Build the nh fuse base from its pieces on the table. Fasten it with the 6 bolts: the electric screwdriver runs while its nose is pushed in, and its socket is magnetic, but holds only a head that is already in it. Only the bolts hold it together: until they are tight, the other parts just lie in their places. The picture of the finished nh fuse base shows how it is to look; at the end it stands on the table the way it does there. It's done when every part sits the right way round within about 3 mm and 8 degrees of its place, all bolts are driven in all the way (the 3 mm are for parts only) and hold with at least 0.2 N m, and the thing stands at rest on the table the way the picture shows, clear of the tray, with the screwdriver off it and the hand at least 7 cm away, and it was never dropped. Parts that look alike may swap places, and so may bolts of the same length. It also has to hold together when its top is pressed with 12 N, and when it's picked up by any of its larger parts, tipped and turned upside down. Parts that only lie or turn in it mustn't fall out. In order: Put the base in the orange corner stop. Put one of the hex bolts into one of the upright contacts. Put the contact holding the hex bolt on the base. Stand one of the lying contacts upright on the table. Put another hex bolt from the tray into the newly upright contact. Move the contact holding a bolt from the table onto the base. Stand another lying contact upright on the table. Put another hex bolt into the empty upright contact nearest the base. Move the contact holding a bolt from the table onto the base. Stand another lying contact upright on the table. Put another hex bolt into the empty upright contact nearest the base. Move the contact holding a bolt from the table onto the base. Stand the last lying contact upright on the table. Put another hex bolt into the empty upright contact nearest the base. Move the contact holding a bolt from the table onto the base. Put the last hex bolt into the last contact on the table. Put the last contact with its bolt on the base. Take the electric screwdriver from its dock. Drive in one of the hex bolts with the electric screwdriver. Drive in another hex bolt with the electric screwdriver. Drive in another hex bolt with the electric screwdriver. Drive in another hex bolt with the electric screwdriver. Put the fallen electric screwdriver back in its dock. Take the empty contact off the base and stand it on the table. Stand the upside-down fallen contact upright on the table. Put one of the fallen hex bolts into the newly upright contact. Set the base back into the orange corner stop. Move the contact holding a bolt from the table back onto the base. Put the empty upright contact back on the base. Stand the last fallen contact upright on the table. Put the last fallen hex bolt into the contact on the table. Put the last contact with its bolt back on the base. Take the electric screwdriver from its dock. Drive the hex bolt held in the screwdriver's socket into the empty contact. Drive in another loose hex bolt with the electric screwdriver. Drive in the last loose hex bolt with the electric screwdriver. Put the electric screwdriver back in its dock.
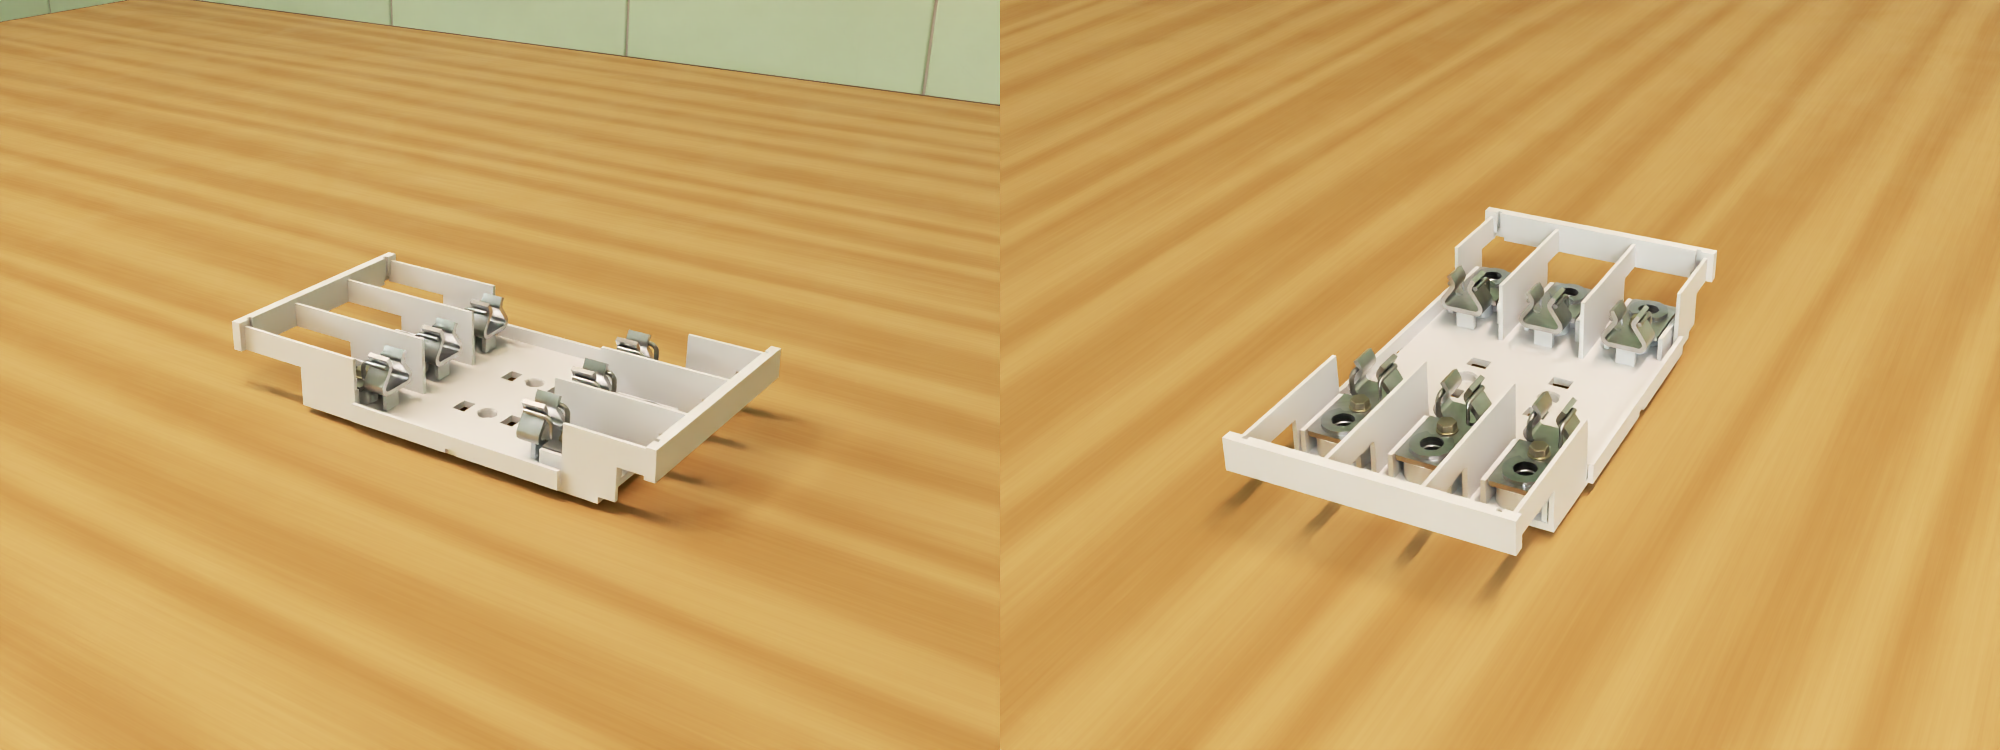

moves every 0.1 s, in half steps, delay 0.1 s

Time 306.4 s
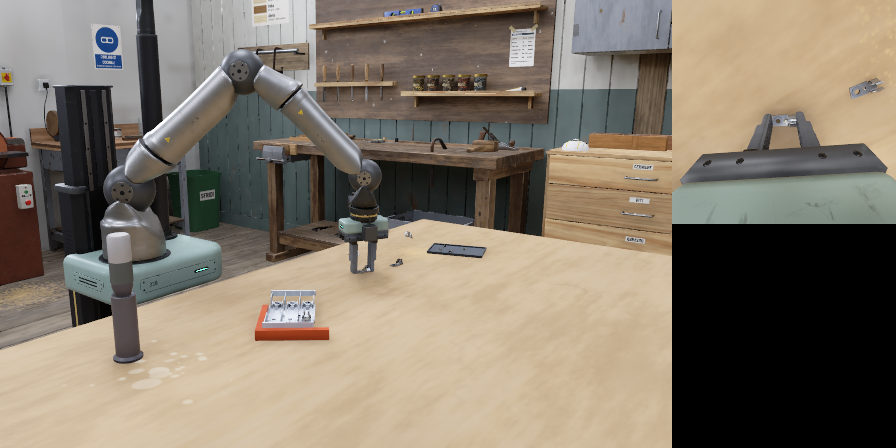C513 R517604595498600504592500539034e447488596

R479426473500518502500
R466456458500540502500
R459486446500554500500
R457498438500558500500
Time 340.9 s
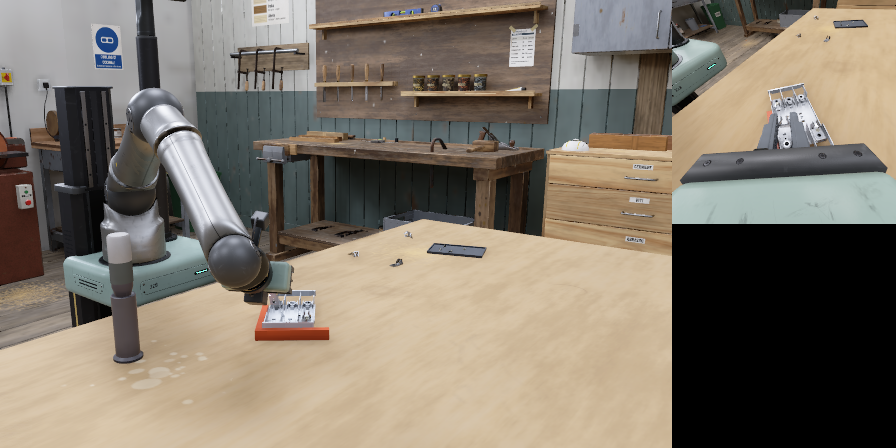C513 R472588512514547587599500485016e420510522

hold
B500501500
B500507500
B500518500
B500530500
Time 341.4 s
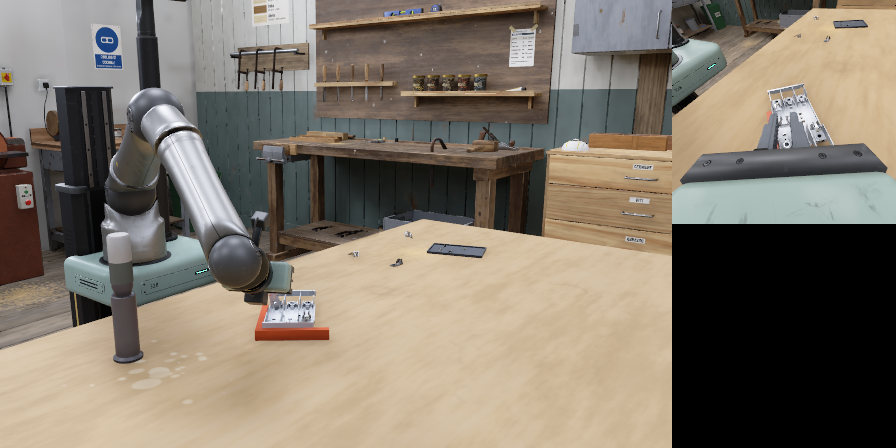C513 R472588513514547587599500484016e420510523

B501541501
B502549501
B501556500
B501561500
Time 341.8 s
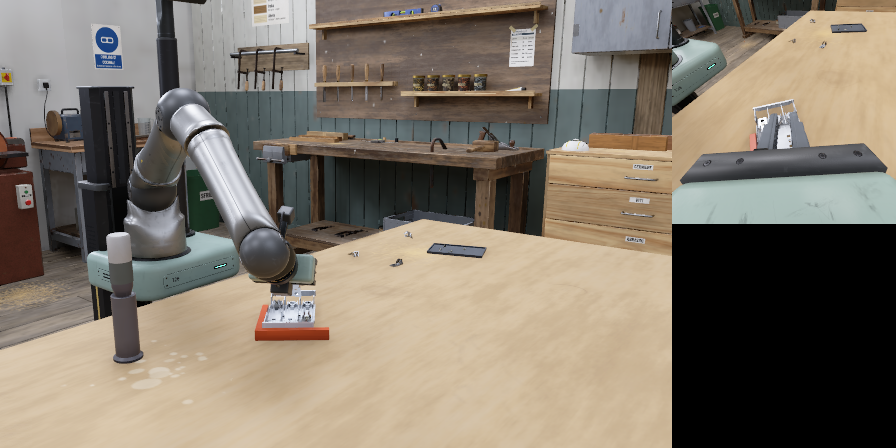C513 R484588526514547587599500485016e431510536

B502563501
B502562501
B501559500
B501555500
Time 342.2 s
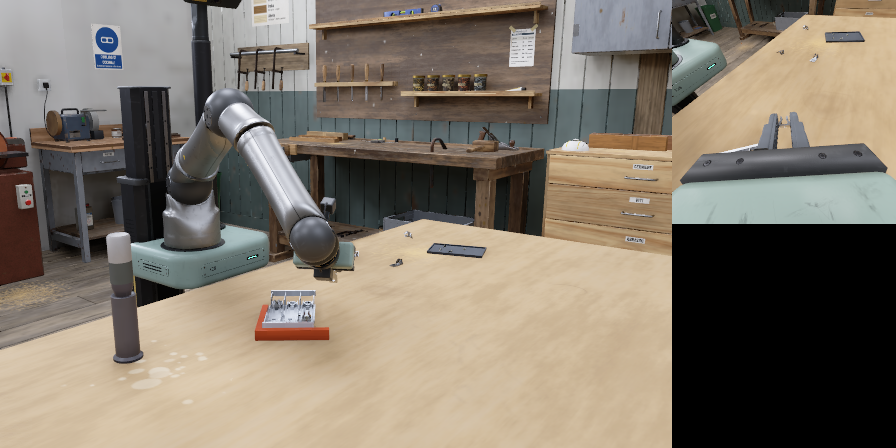C513 R501588548513548587599500485016e449510558

B502549501
B501540501
B500529500
B501518500
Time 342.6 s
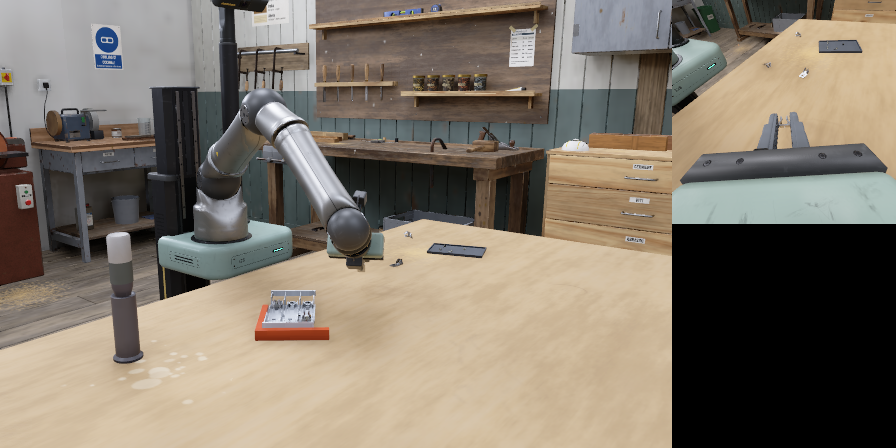C513 R516588567513548587599500485016e465510577

R500500498
hold
hold
hold
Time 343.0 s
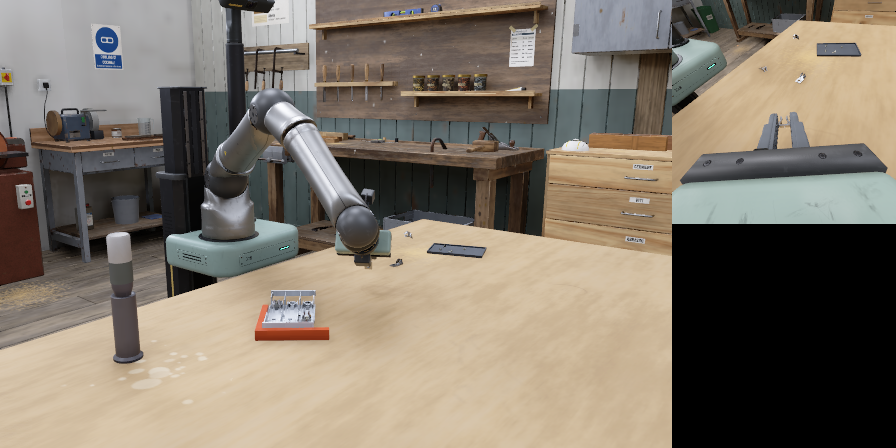C513 R518588569513548587599500485016e466510578

hold
hold
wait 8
R498514498
R494530494
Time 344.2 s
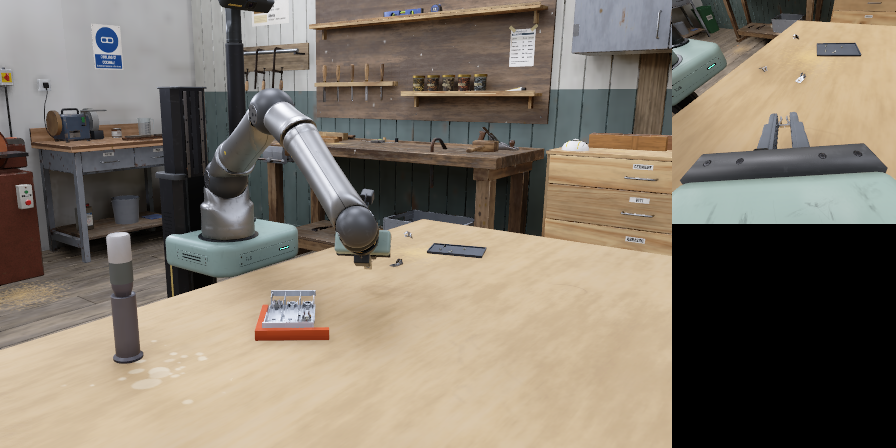C513 R518588569513548587599500485016e466510579

R496532494
R498528500
R500522502
R500514500
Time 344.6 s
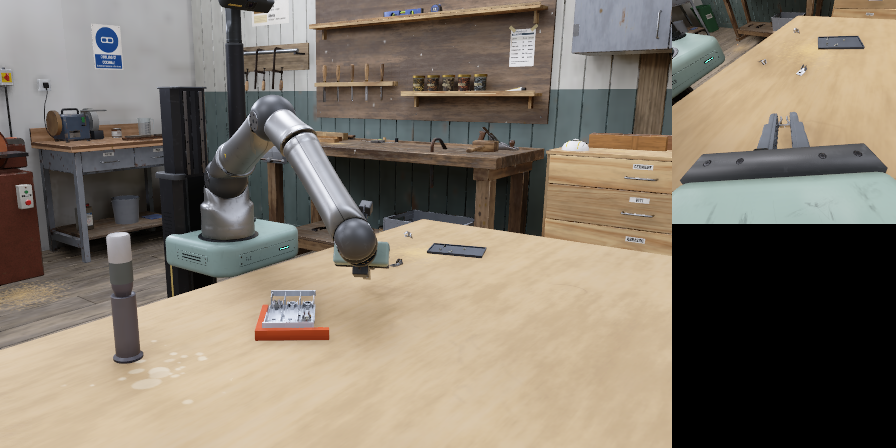C513 R518595568513548587599500485016e467514577

R500510500
R500508500
R500506500
R500502500
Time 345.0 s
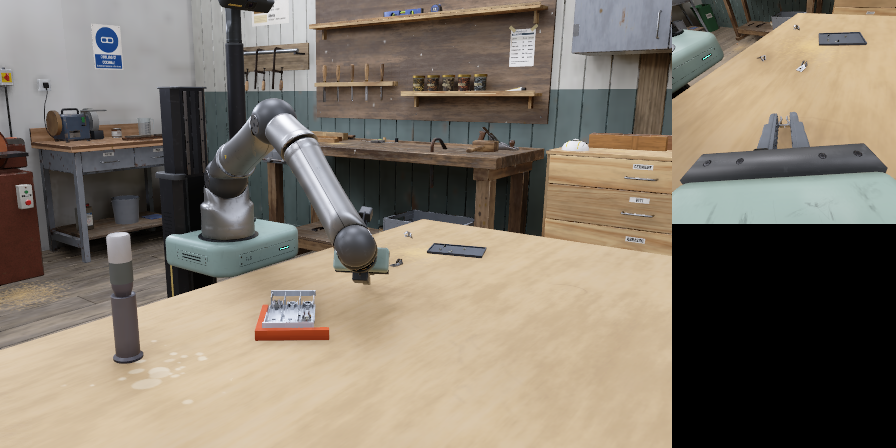C513 R518597568513547587599500485016e467516576

hold
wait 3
R500502498
R500508496
R498512494
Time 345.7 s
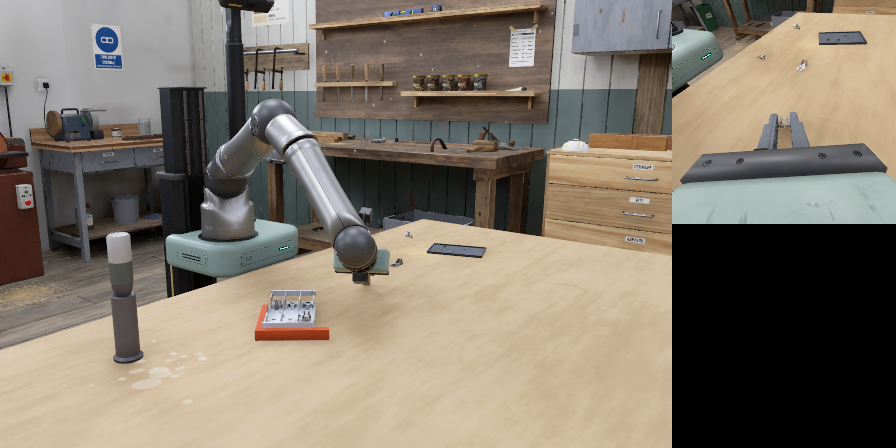C513 R518598568513548587599500485016e467516576

R498512490
R499510488
R499512488
R500514490
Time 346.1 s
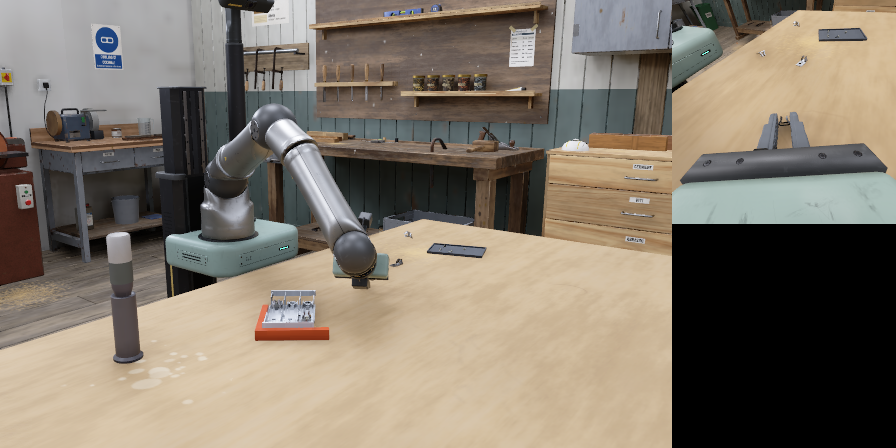C513 R517600566513547587599500485016e467519574

R500514490
R498514492
R498514494
R498514494
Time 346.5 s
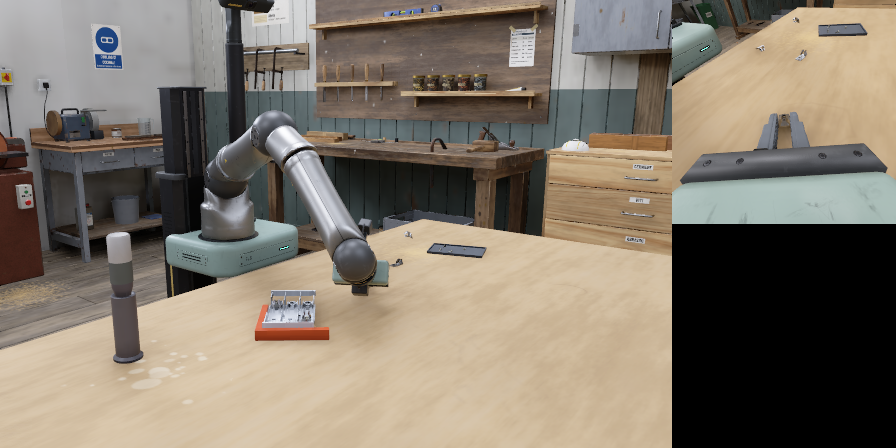C513 R517603564513547587599500485016e468522573

R500512496
R500508498
hold
R500502498
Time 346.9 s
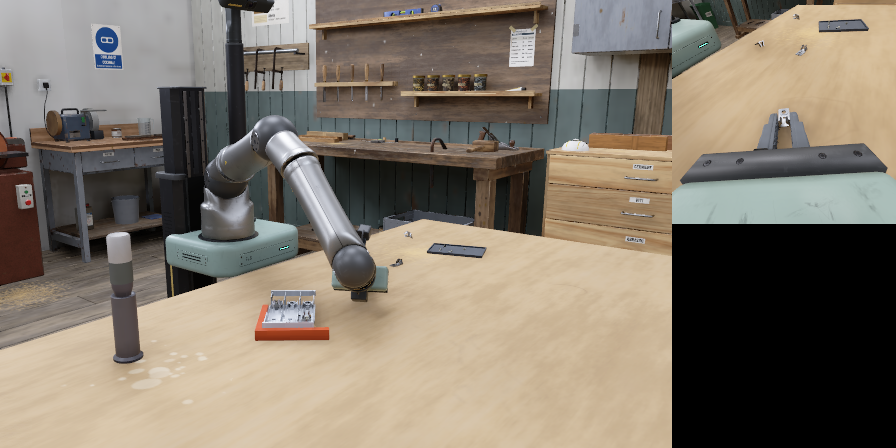C513 R517605563513547587599500485016e468524572

hold
hold
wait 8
R500502498498502500509
hold
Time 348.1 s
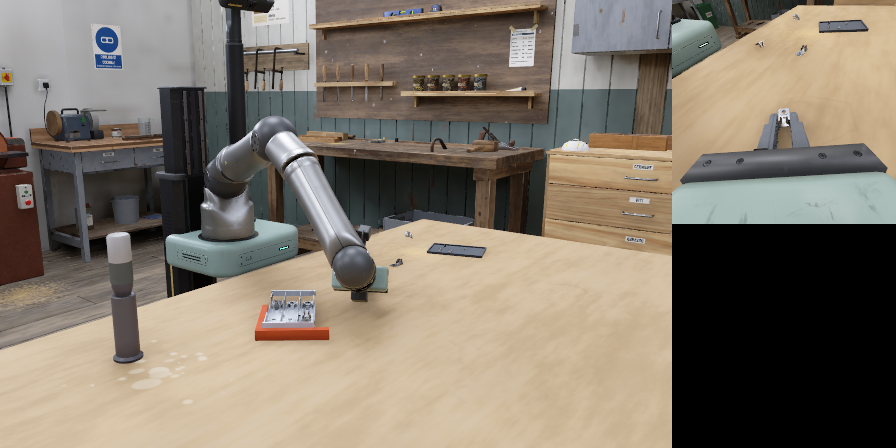C513 R517605563513547587599500485017e468525572

hold
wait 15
R500490500
R500468498
R508450508500500500497
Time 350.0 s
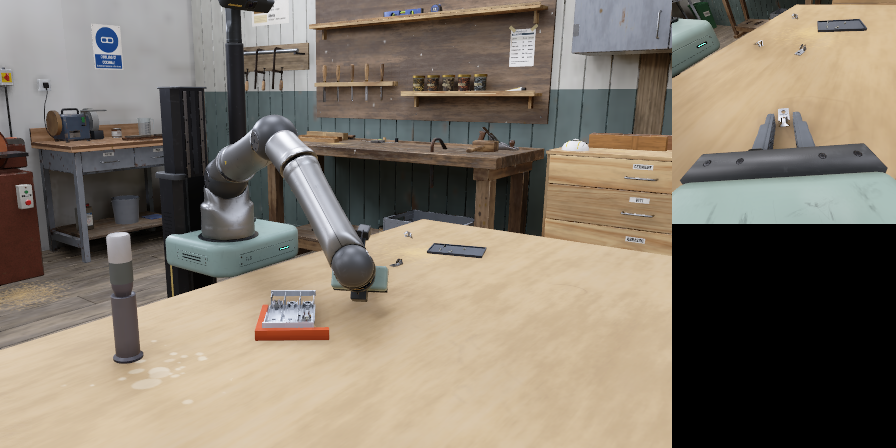C513 R517604562514548587599500484025e467523572

R523444527500504500500
R538454548500508500500
R549476564500512500497
R557496573500514500500
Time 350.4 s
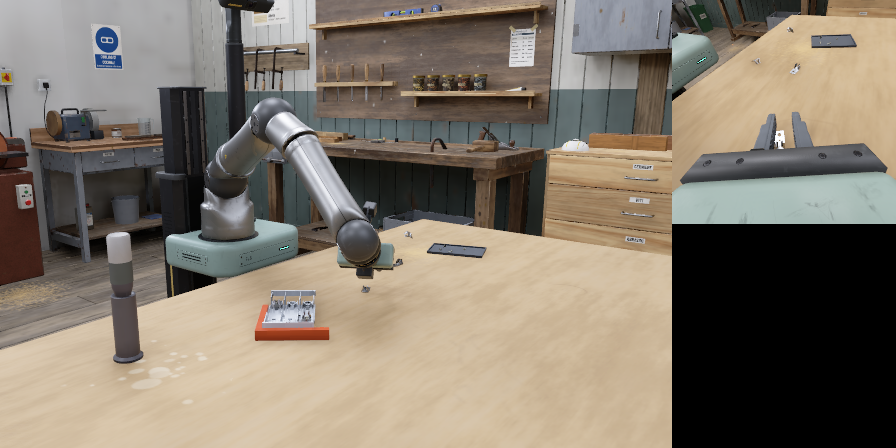C513 R523593570518548586598499480019e468511579

R561500573502516500497
R563500571500516500500
R563500571500514500497
R563500573500514500500
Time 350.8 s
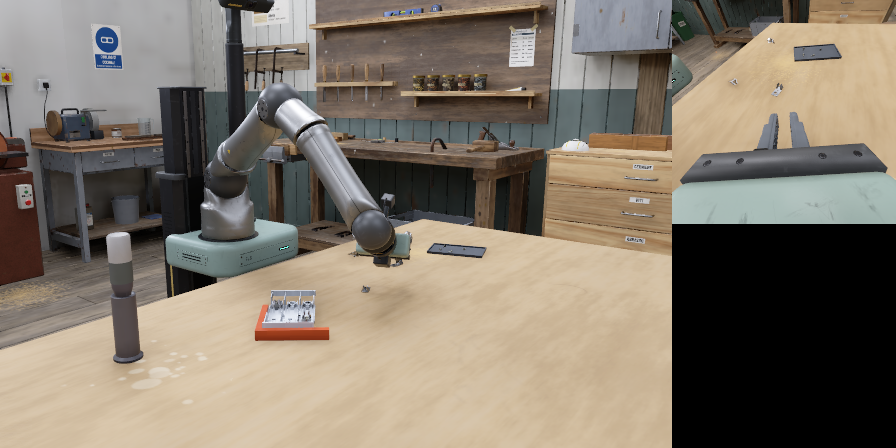C513 R535593584527548584595500470016e471506584

R563500569500516500500
R563498571500516500500
R563498573500514500500
R563500573500514500500
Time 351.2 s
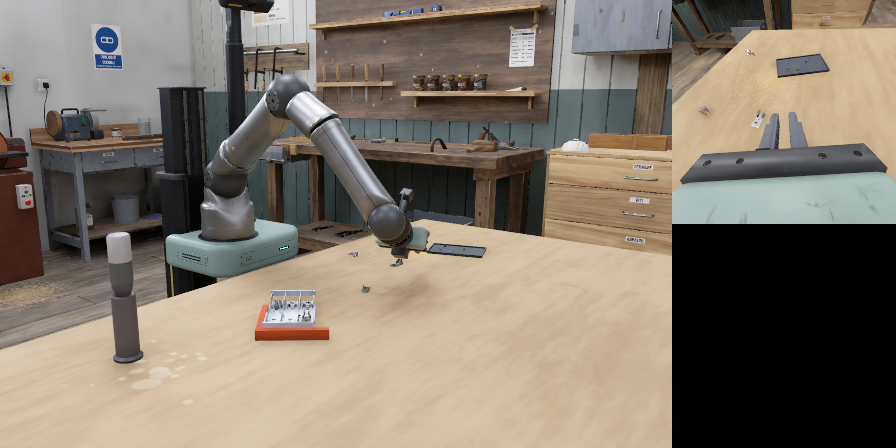C513 R549593601536547580591500459013e475502591

R564502575500516500500
R562504577500516500500
R562504579500514498500
R564504577498514498500
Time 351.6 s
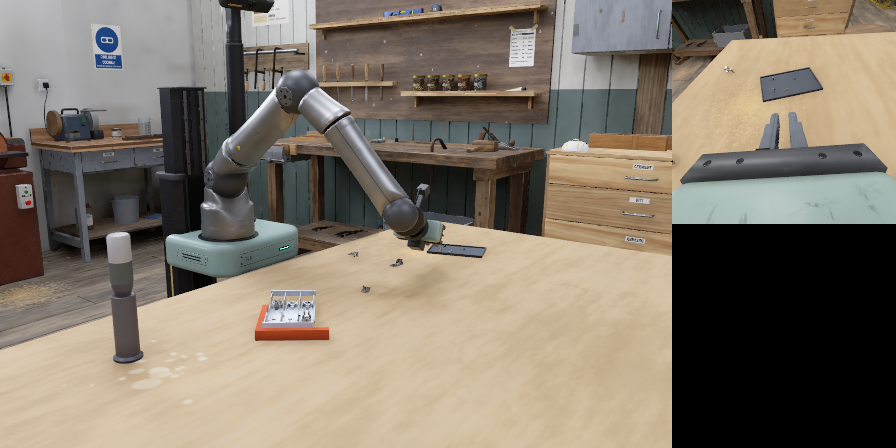C513 R563593618544547576586500449013e480500597

R564504577498516500500
R564500577500516500500
R559498573500514500500
R551502564500512500500
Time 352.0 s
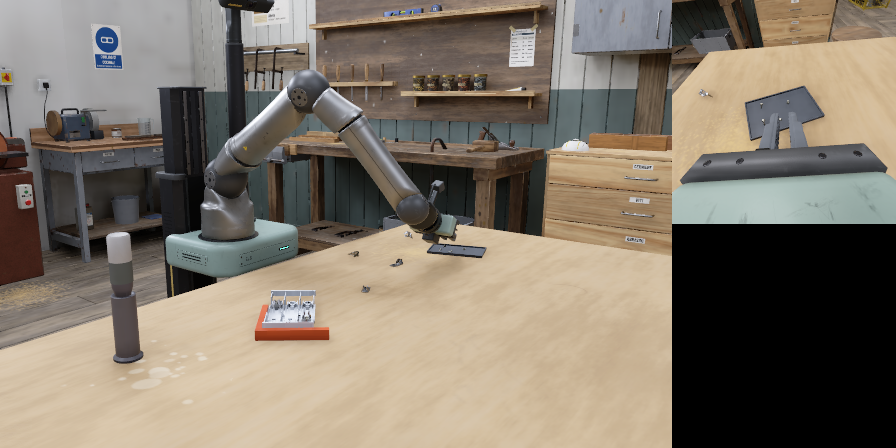C513 R579594638554548570579500439013e487500605

R538512546500510500500
R525522527500508500500
R511524512
R502520500
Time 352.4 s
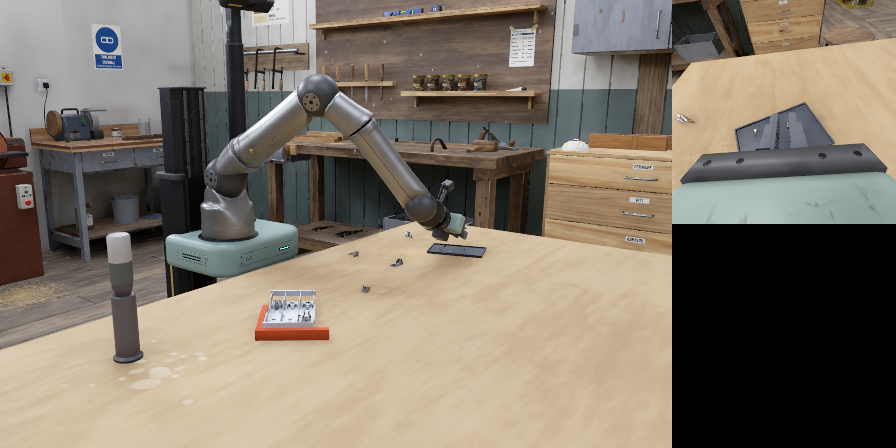C513 R586597647558548566575500434013e491502607

R500512496
R500506498
hold
R500502500
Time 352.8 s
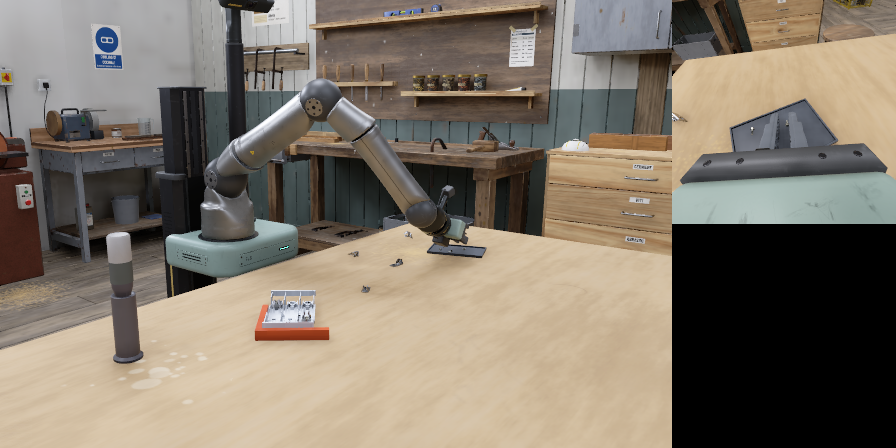C513 R587600647558548566575500434013e492505606

hold
hold
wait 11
R500502500
R504514504500498500500
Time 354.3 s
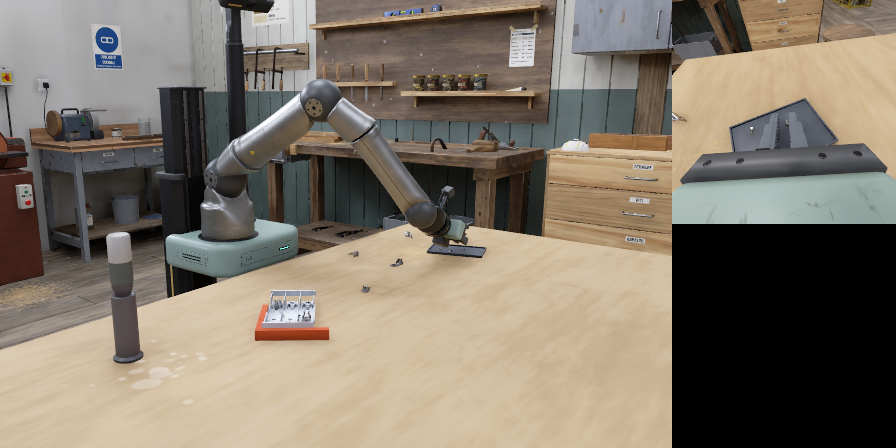C513 R587600647558548566575500434013e492505606

R508524508500496500500
R508522506
R504512504500498500500
R502506502
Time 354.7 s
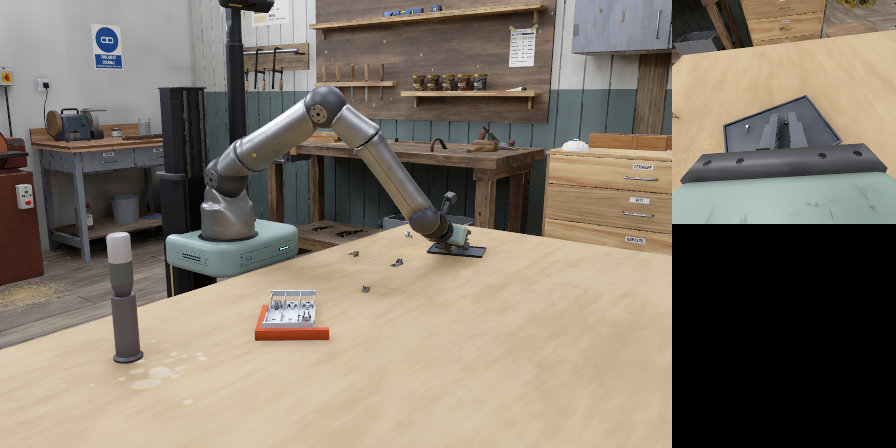C513 R588604648557548567576500435013e494508606

R502506502
hold
R502506500
R502506500
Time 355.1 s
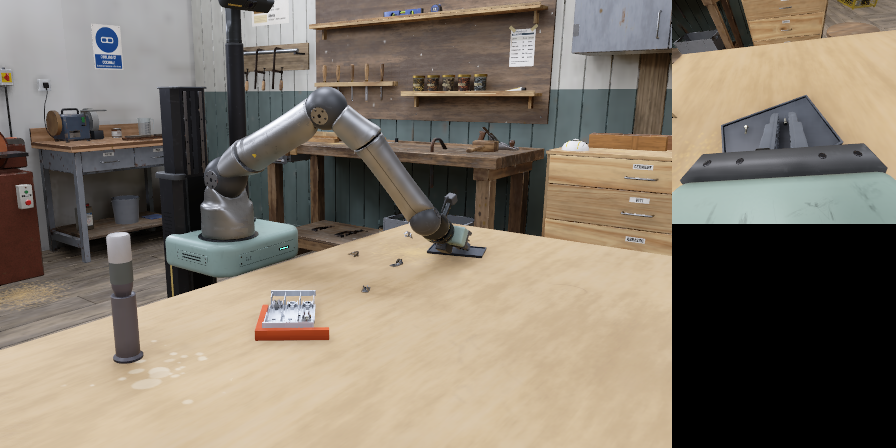C513 R589604648557547567576500436013e495509606

hold
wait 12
R500508500498498500497
hold
R500508500500500502497
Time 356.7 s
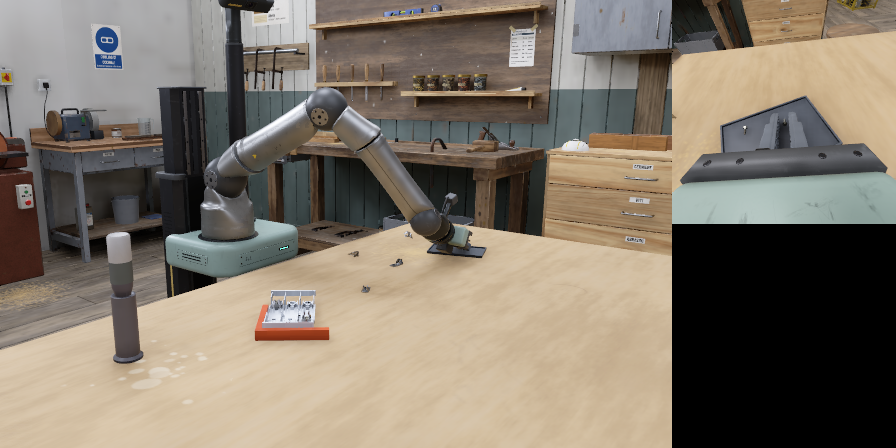C513 R589604648557547568577499436011e495510606

hold
R498508500498500502497
hold
hold
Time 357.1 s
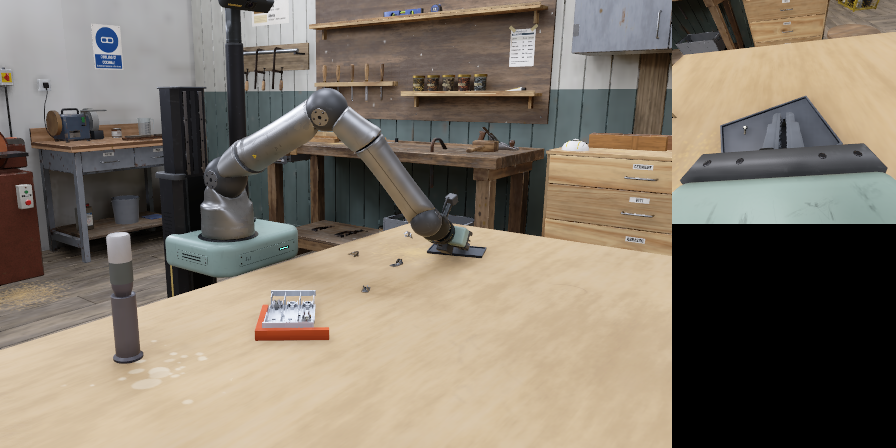C513 R589604648557547568577500436006e495510606

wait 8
R500506500
R500490500
R500466502
R492440494496500502500
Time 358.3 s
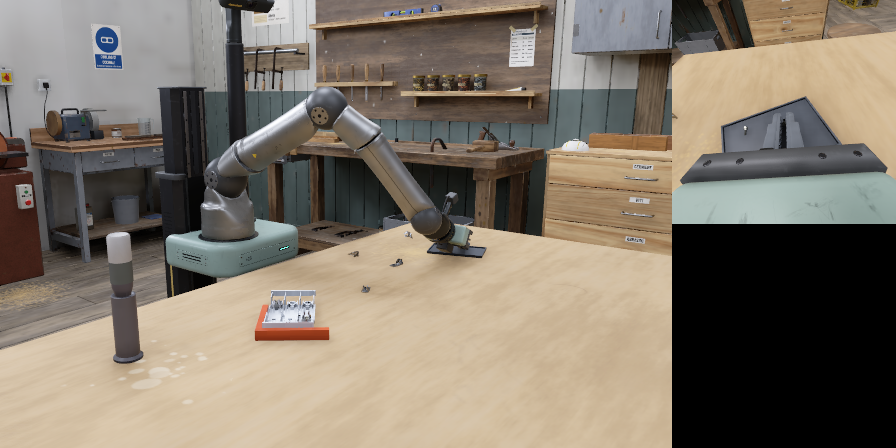C513 R589603648556547568577500436006e495509606

R481430481492498506500
R464448460486492511500
R447480440479488517500
R441498433475486519500
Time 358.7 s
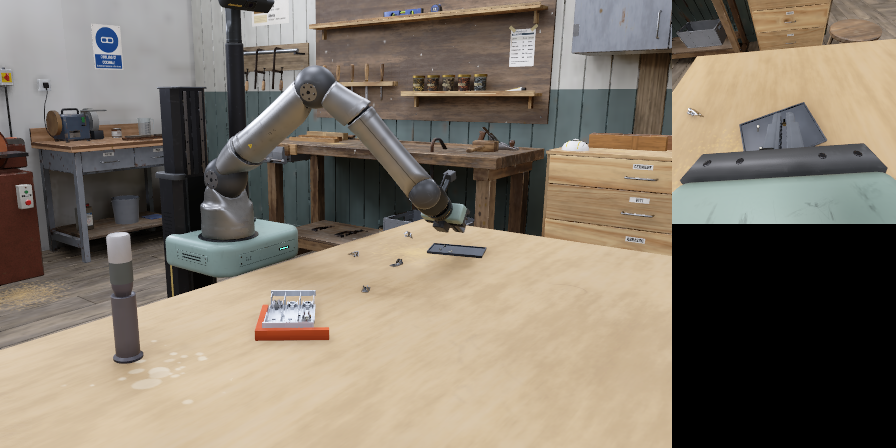C513 R583591641551556565579499439006e488497611

R439504435475486519500
R439508433473486519500
R437510429473486517500
R437508429473488517500
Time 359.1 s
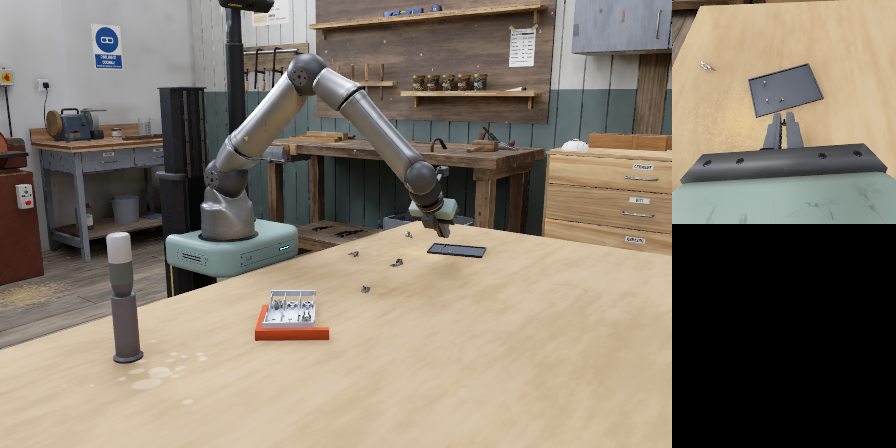C513 R568591624533577555586499449006e483489617

R439506431473488517500
R443506431471486515500
R443508429471486515500
R441510431471486515500
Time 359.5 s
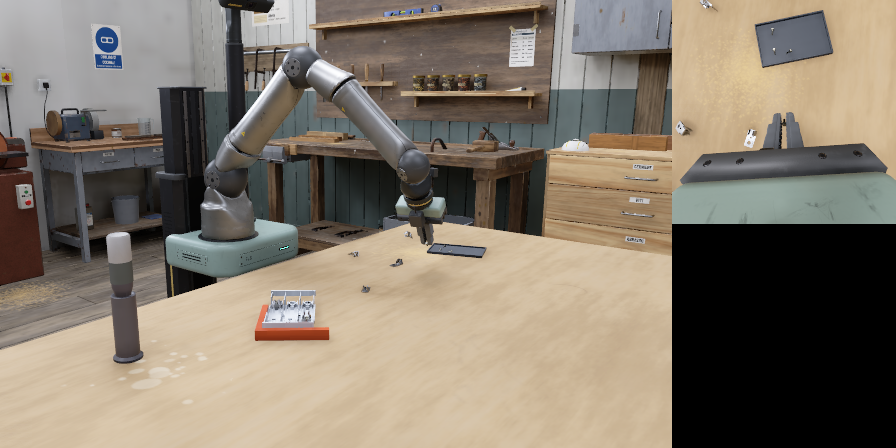C513 R556592610521589541590499456006e481485619

R439510431471486513500
R441510429470486511500
R443510431470486511500
R443508433468486511500
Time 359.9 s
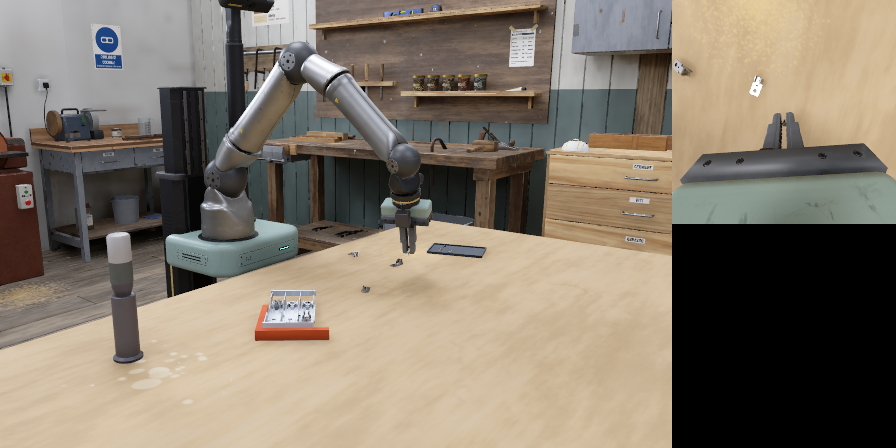C513 R543594595509597522594499466006e478483622

R443508431468488511500
R443508433468488509500
R443510433468486509500
R443508433470486507500
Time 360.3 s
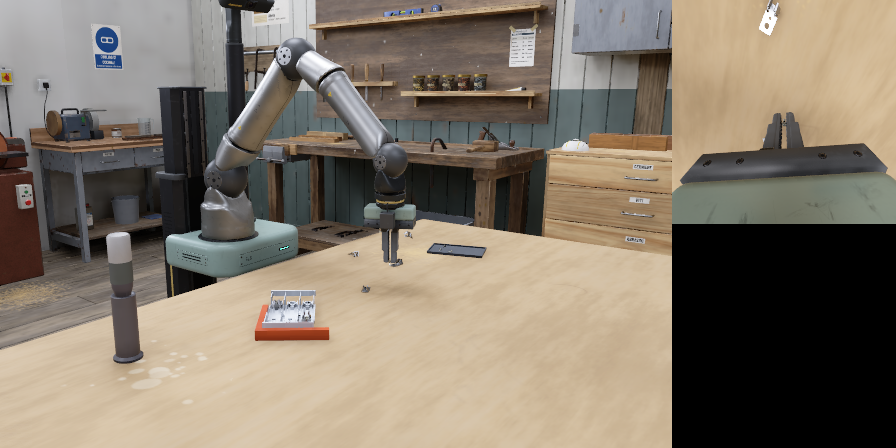C513 R530596579501600499597499476006e476480625

R445504434470488507500
R451504446474490505500
R462512462480492503500
R475520475488496503500
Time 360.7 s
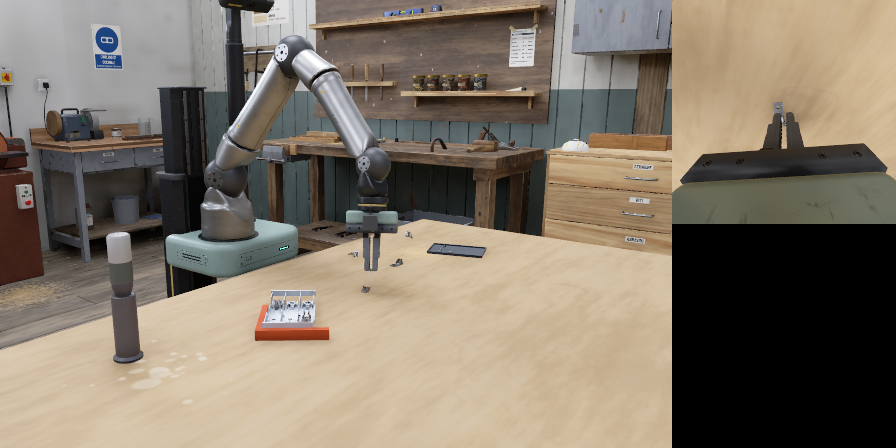C513 R519597566498598479599499484006e475478628

R492522490
R498518498
R498512500498500500500
R500508502
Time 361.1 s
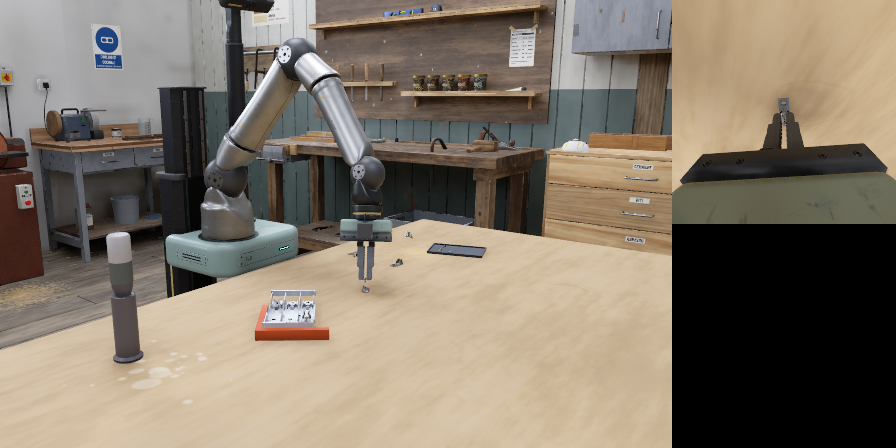C513 R517601564497597475599499486006e477480627

R502504502
hold
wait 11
R500504502
R502514506
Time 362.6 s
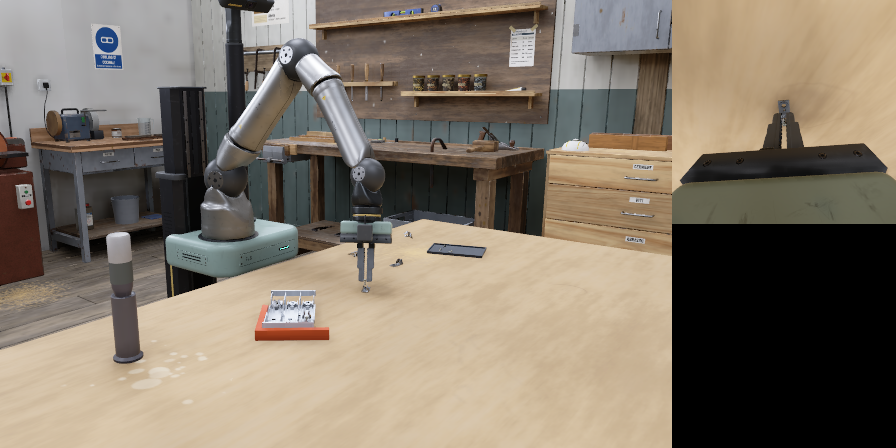C513 R517602564497597474599499486006e478480628

R504518510
R502512508
hold
hold
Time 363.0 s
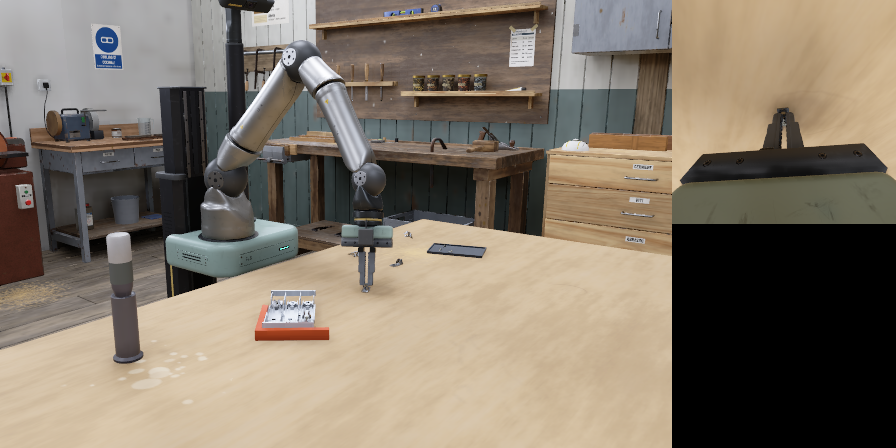C513 R517605566497597474599499486006e480481628

hold
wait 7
R500504500
R500508500
hold
